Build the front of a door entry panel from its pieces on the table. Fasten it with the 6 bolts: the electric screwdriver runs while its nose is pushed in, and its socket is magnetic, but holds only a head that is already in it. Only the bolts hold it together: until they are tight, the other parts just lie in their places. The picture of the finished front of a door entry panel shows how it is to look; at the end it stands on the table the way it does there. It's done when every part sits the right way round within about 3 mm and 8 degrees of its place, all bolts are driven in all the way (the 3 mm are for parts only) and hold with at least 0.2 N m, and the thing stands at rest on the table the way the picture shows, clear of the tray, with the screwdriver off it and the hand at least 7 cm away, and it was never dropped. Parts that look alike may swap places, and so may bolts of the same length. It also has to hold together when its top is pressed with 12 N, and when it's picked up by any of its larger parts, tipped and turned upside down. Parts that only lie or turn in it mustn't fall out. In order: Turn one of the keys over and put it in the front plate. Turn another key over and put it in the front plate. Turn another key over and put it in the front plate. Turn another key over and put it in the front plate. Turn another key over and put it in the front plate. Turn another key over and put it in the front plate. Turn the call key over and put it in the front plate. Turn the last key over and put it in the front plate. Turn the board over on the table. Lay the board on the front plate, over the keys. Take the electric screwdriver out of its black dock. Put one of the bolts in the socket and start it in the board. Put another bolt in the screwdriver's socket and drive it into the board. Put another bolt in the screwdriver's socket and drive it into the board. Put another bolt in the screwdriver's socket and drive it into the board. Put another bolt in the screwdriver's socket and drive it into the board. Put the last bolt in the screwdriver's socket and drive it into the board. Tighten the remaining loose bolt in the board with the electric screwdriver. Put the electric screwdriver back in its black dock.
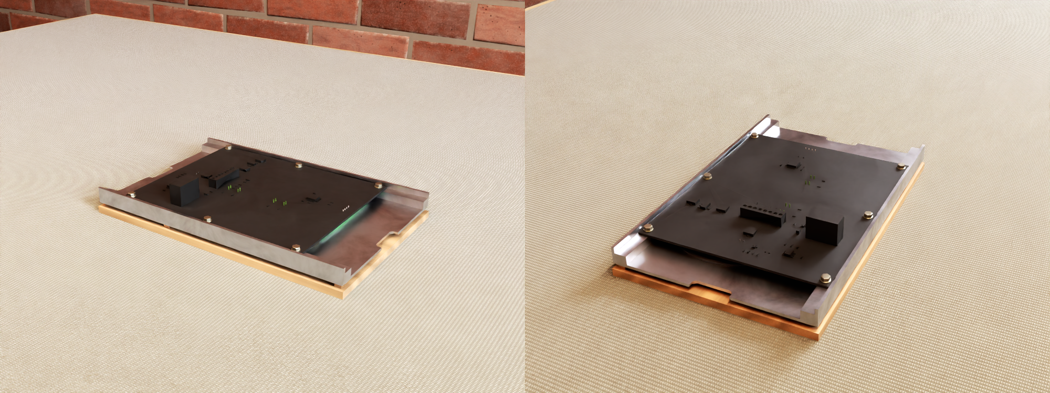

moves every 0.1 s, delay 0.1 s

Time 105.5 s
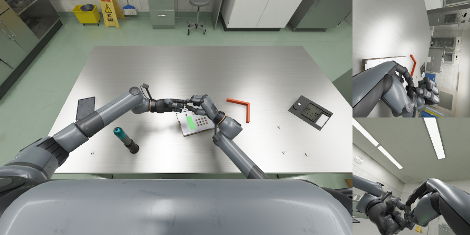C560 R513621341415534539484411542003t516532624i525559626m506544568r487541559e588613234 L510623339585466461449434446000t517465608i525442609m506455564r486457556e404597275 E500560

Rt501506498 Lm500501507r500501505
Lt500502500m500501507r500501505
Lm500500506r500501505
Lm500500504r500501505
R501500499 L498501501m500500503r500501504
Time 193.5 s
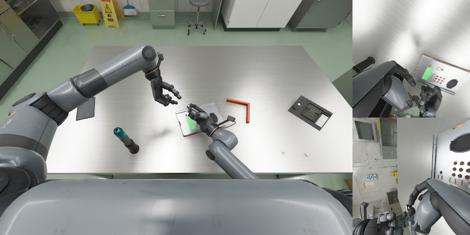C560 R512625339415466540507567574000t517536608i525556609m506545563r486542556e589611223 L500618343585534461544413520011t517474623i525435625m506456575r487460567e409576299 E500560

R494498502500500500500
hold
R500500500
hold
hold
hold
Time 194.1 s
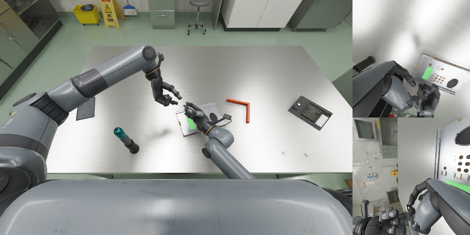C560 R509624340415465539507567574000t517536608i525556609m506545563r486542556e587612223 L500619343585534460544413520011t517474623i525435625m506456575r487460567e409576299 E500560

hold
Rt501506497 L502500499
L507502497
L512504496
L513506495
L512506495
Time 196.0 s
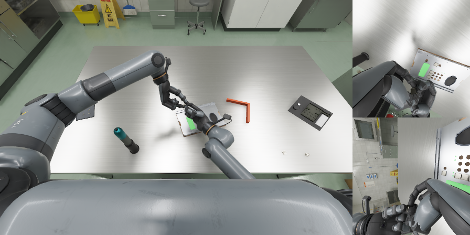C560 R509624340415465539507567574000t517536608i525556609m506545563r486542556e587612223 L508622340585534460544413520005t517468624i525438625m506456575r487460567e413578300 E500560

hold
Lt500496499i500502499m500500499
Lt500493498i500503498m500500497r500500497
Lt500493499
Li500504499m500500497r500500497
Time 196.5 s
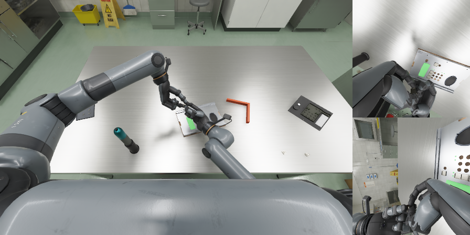C560 R509624340415465539507567574000t517536608i525556609m506545563r486542556e587612223 L508622340585534460544413520003t516468623i525441624m506456573r487460565e413578300 E500560

Lt501495499m500500497r500500497
Lm500500497r500500497
Rt502506497 Lm500500497
Lm500500497r500499498
hold
Lr500499499
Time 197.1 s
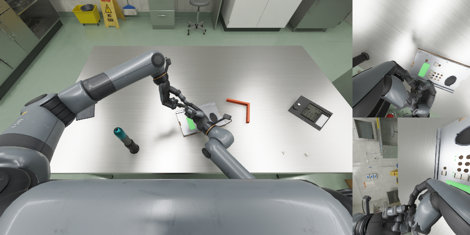C560 R509624340415465539507567574000t517536608i525556609m506545563r486542556e587612223 L508622340585534460544413520003t516468623i525441625m506456567r487459560e413578300 E500560

hold
hold
hold
Lt502495499
hold
hold
Lt501495499
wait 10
Rt502505498i500496498
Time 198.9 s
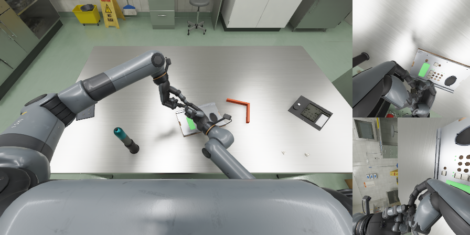C560 R509624340415465539507567574000t517536608i525556609m506545563r486542556e587612223 L508622340585534460544413520003t517468624i525441625m506456567r487459560e413578300 E500560

Rt501502499i500498499
Rt500499500i500501500
hold
Rt500497500i500502500
Rt500495500i501505500m500499502r500499502
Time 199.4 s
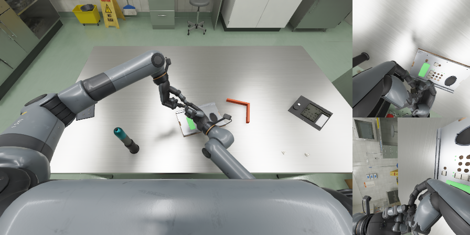C560 R509624340415465539507567574000t517535608i525557609m506545563r486542556e587612223 L508622340585534460544413520003t517468624i525440625m506456567r487459560e413578300 E500560

Rt500497500m500500506r500499505
Rt500498500m500500506r500498508
Rm500500506
R502501499m500500505r500499505 L499500500
R505502498m500499504 L498499501
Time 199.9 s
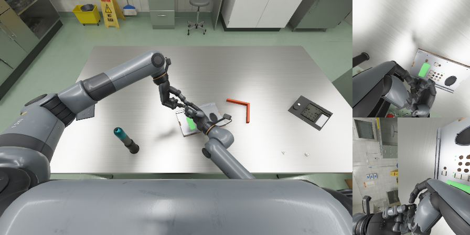C560 R510624340415465539507567574005t517531608i525561609m506544572r487540565e587612223 L508622340585534460544413520003t517468624i525440625m506456567r487459560e413578300 E500560

R508503496m500500503r500500502 L497498502
R511504494 L496498502
R518504492501500499500 L498501501503505500500
R525505490502500497500 L501504501507511500500
R532505489507499490500 L507508501512517501500
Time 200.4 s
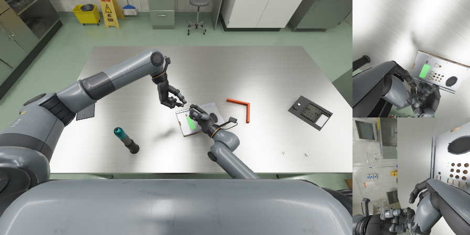C560 R518626336414467539508566575005t517531608i525561609m506544575r487540567e595607221 L507622341582536456546412512003t517468624i525440625m506456567r487459560e414577301 E500560

R538504488513498483500 L512511500515521501500
R542503487515497478500 L516512500516524500500
R543503487514496475500e527470491 L518513500517524499500
R545502488513495475500 L518513499517524499500
R547503489512495475500 L517512499517525499500
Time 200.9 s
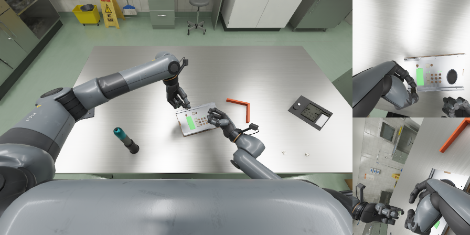C560 R543629329404500527525535590005t517531608i525561609m506544575r487540567e611591217 L514630340555554437539416462003t517468624i525440625m506456567r487459560e423577306 E500560

R548504490511495474500 L517511499517525499500e514495507
R548504489509494473500 L517510499517524499500
R548505489508493473500 L517509499516524498500
R548505490507492474500 L517509499516525497500
R549506491506491474500 L517509499517524497500
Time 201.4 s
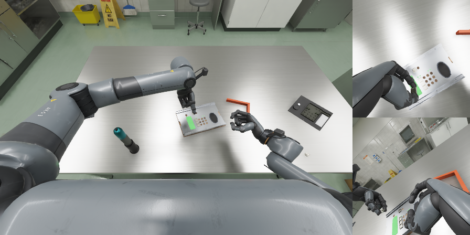C560 R567633323411540519525509596005t517531608i525561609m506544575r487540567e621570216 L521636340529571436512431429003t517468624i525440625m506456567r487459560e430575309 E500560

R548506491505490474500 L517509499517524497500
R546507491504489474500 L516509500516524497500
R545507491504488474500 L515508500516524497500
R547508491504487474500 L514508499517524497500
R548509491503486475500e504481508 L513508499517525496500e501498501
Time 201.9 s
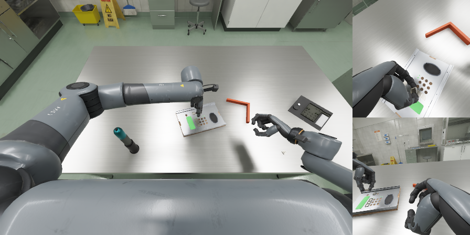C560 R594638318438578508503492600005t517531608i525561609m506544575r487540567e626553219 L529641341507588453472456415003t517468624i525440625m506456567r487459560e434576309 E500560

R546510491502486476500 L512507500517524496500t501495499
R545511491502485476500 L512507501517524496500
R544511492502483476500 L511507500516524496500
R542511493502483478500 L510506501516523496500
R536510494502484481500 L509505501515521496500
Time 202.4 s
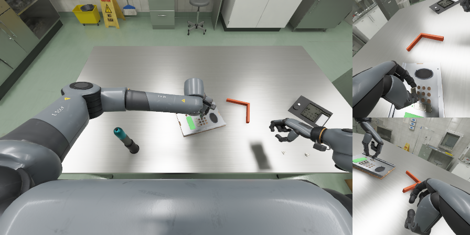C560 R620645314476597500470493595005t517531608i525561609m506544575r487540567e627547224 L535645343497598482433485428003t517468624i525440625m506456567r487459560e434576309 E500560

R530509495502486483500 L508505501513518496500
R523509496501488487500 L506506501510514497500
R516507497501490490500 L505507502508510498500
R512507497500494493500 L504510502505506498500
R509507497500497497500 L503512501
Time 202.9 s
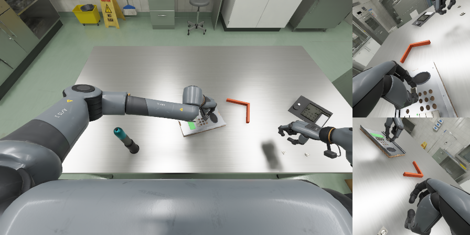C560 R633649312499600500451500587005t517531608i525561609m506544575r487540567e628548227 L539649344500600500417500445003t517467624i525440625m506456567r487459560e434578308 E500560

R505504499 L502508500
L500503500
R500500500
hold
L500500500
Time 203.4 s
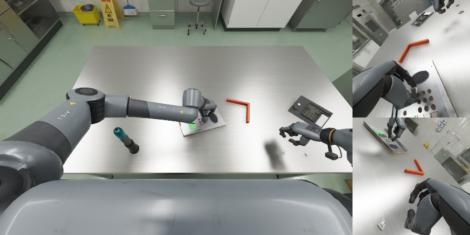C560 R634650311499600500450500586005t517531608i525561609m506544575r487540567e628549227 L539652344500600500417500445003t517467624i525440625m506456567r487459560e435579308 E500560

hold
hold
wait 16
Rt500501500i500499500
R499500496500493499500i500498499 L499502500499502501500
R498500491501483498500t501504499i500496498m500500498r500500498 L498505500499505501500e501492505
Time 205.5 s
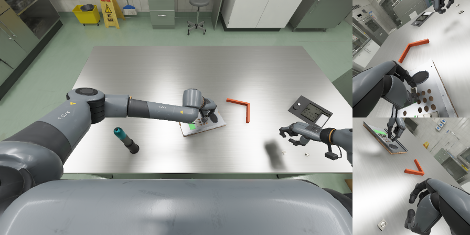C560 R634650311499600500446500584004t517532607i525561609m506544575r487540567e628549227 L539652344500600500416500446003t517468624i525440625m506456567r487459560e435579308 E500560

R498502485501476498500t501505498i500495498m500500497r500500497 L499505500500505500500
R498505478500472498500t501505498m500500497r500500497 L499504500
R498508477499472500500t499499501i500502501m500499500r500500499 L499503499
R498511478499475501500i500503502m500500503r500500503 L499503499
R499513484499481502500m500500503 L500502500
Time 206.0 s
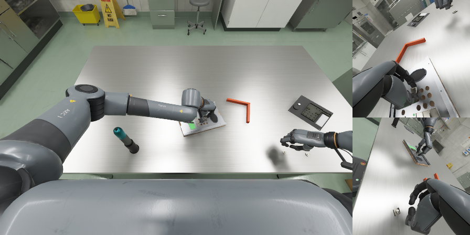C560 R633654300501600501412500547000t517534607i525559609m506544574r487540565e628552229 L539654344500600500414500450003t517467624i525440625m506456567r487459560e435578309 E500560

R500514491498488501500
R500510497499493501500
hold
R500500499
hold
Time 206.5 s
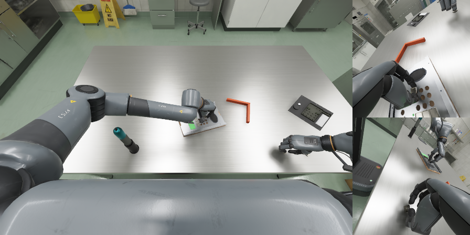C560 R633657298499600500408499538001t517534608i525559609m506544575r487540567e628556231 L539654344500600500414500450003t517467624i525440625m506456567r487459560e436578308 E500560

hold
Lt501496499i500503499
Lt500499500i500501500
Lt500501500i500499500
Lt500502500i500499500
Lt500502500i500498500
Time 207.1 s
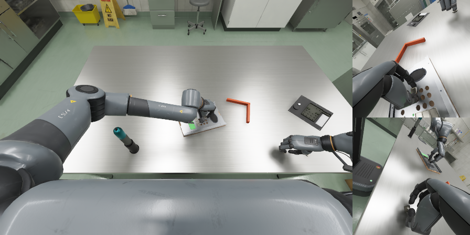C560 R633657298499600500408499539001t517534608i525559609m506544575r487540567e628556231 L539654344500600500414500450005t517469624i525439625m506456567r487459560e436578309 E500560

Lt500502500i500498500
hold
Lm500500504r500501503
Li500499500m500500506r500501505
Lm500500506r500501505
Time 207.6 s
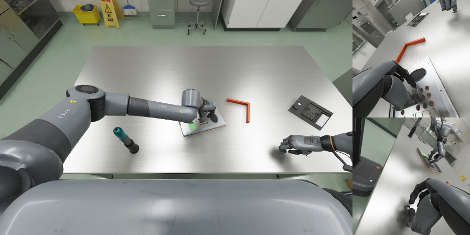C560 R633657298499600500408499539001t517534608i525559609m506544575r487540567e628556231 L539654344500600500414500450008t517471624i525437625m506456570r487460562e436578309 E500560

L500499500t500502500i500498500m500500504r500500504
L500496500
L500492500t500502500i500498500
L500488500m500500501
L500484500
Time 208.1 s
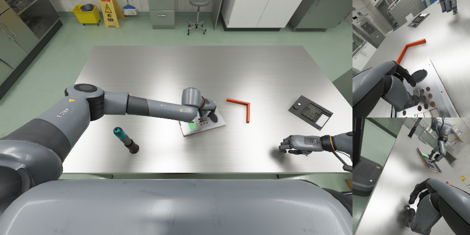C560 R633657298499600500408499539001t517534608i525559609m506544575r487540567e628556231 L539651344500600500414500450011t517473624i525434625m506456574r487460566e435576309 E500560

L500480500
L500479501
L500487501
hold
hold
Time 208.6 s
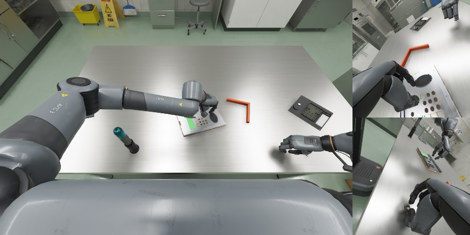C560 R633657298499600500408499539001t517534608i525559609m506544575r487540567e628556231 L539643344500600500414500450011t517473624i525434625m506456575r487460566e433572311 E500560

hold
L500499500
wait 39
R500502500
R499504500
R499504500
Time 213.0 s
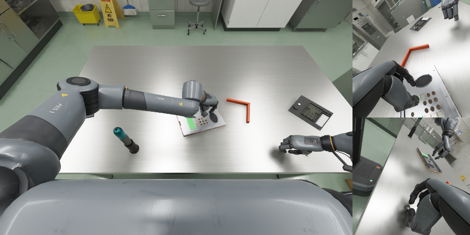C560 R633658298499600500408500539001t517534608i525559609m506544575r487540567e628557231 L539643344500600500414500450011t517473624i525434625m506456575r487460566e433572311 E500560

R500504501
R500503500
R500502499
R500502499
R500502500
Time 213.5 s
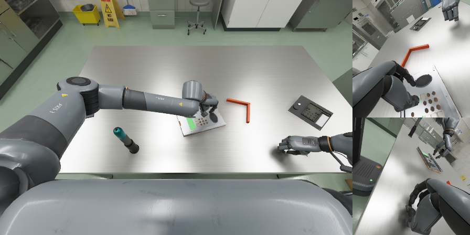C560 R633660298499600500408499539001t517534608i525559609m506544575r487540567e628559231 L539643344500600500414500450011t517473624i525434625m506456575r487460566e433572311 E500560

R500503500
R500500500
Rt500499501
hold
hold
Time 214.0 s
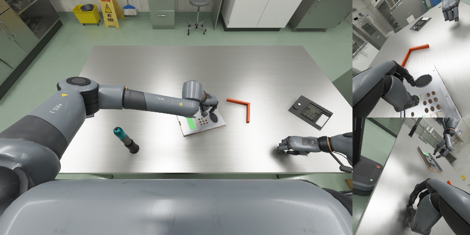C560 R633660298499600500408500539001t517534608i525559609m506544575r487540567e628559231 L539643344500600500414500450011t517473624i525434625m506456575r487460566e433572311 E500560

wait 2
Rt500504500i499495500
Rt500505500
R500500500i499495500
Rt500499500i500498499
Rt501502498i500496497m500500499r500500499
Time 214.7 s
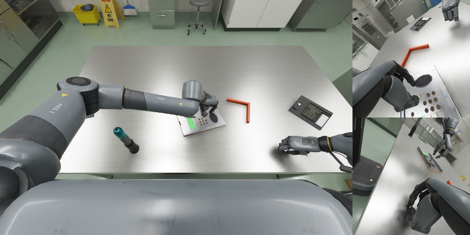C560 R633660298499600500408499539000t517536608i525556610m506544575r487540567e628559231 L539643344500600500414500450011t517473624i525434625m506456575r487460566e434572311 E500560

Rt501503498m500500497r500500497
Rt501504498i500496497
Rt501505498i500495497m500500497r500500497
Ri500494497m500500497r500500497
Rt501506498m500500497r500500497
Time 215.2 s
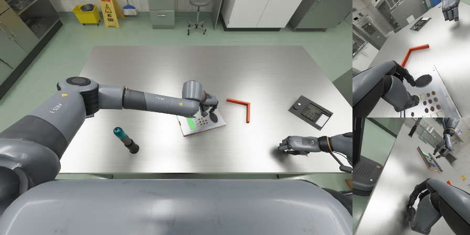C560 R633660298499600500408500539000t517536607i525556609m506544571r487540563e628559231 L539643344500600500414500450011t517473624i525434625m506456575r487460566e433572311 E500560

Rm500500497r500500497
Rm500500497r500500497
Rm500500497
Rm500500497r500501498
Rm500500497
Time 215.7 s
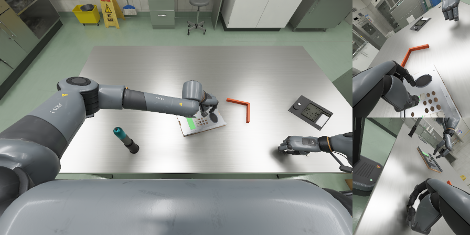C560 R633660298499600500408499539000t517536608i525556609m506544566r487540558e628559231 L539643344500600500414500450011t517473624i525434625m506456575r487460566e433572311 E500560

Rm500501498r500501499
Rr500501499
Rr500501499
Rr500501499
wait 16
R500499500 L499499500
R500496500 L497496500497497499500
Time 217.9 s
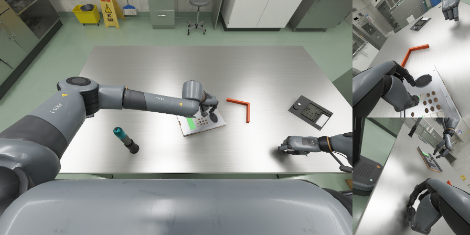C560 R633660298499600500408499539000t517536608i525556609m506545564r486543557e628559231 L539643344500600500414500450011t517473624i525434625m506456575r487460566e433572311 E500560

R499492500 L495493501494494498500
R496488501 L493492501491491497500
R491484504 L491493501489489496500
R486483507498502502500 L489494501487487495500
R482485510497503504500 L488495501486486495500
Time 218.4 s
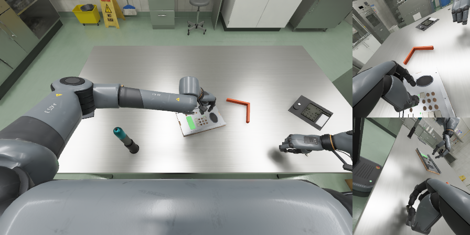C560 R629653300498600499408499540000t517536608i525556610m506545564r486543557e628552231 L535639344508598483424495436011t517473624i525434625m506456575r487460566e428572310 E500560

R480487511495505508500 L488495501485486495500
R480489511493507510500 L487496501485485495500
R480491511492508511500 L486496500486485495500
R478492511493508512500 L486495500486486495500
R477492511493508512500 L486495500485486495500
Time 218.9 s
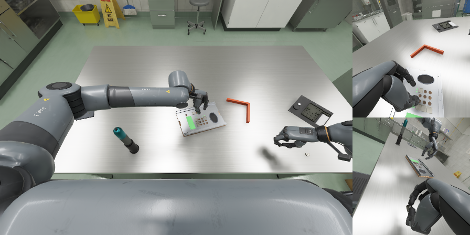C560 R619648305482598489414490550000t517536608i525556610m506545564r486543557e628554235 L529637343523590464441483421011t517473624i525434625m506456575r487460566e420574306 E500560

R476493510492508511500 L486496500485486495500e486499494
R476493511492508511500 L485496499485486495500
R476494511492508511500 L486496499486485495500
R475494511492508511500 L486497499486485496500
R475493511492508511500 L485496500485486495500
